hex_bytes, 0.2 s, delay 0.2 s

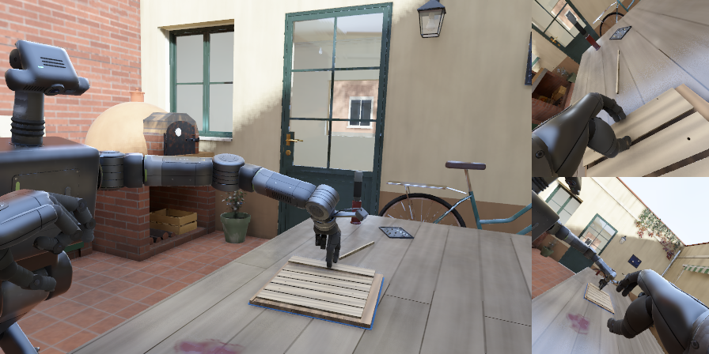R -238 167 458, 32 71 63, 32 -71 63, 51, tips 15 14 124, 24 80 125, 6 79 125, -10 40 66, -22 39 59. L 203 401 1121, 0 100 1, -33 1 -94, 33, tips 14 -23 124, 23 -70 125, 6 -73 125, -10 -43 56, -22 -42 51. Base. Camera 1198, 0 14 99, 100 -3 0

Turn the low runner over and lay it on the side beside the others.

80080080080080080077A8008008008008008008008008008008008008008008008007FF828800800800E10800800800800800800800800800800800800800800800800800800
